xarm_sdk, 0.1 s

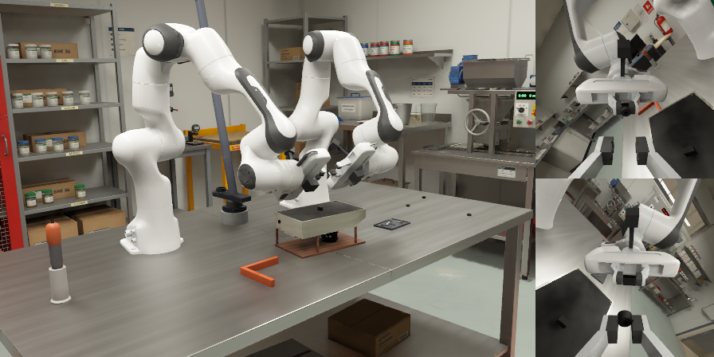R 447 -10 998, 0 99 -12, 69 9 72, 14. L 444 72 1002, 1 -100 0, -70 -1 -71, 23. Camera 1541 -1150 1297, -75 64 -19, 65 76 -3
right.set_servo_cartesian([447.4, -9.9, 998.4, 99.6, -43.3, 173.3])
right.set_gripper_position(144)
left.set_servo_cartesian([444.0, 72.1, 1002.4, -90.1, -44.7, -179.4])
left.set_gripper_position(242)

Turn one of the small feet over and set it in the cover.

right.set_servo_cartesian([449.1, -27.2, 989.2, 116.1, -38.8, 163.1])
right.set_gripper_position(0)
left.set_servo_cartesian([436.8, 111.7, 993.4, -91.1, -44.9, -178.8])
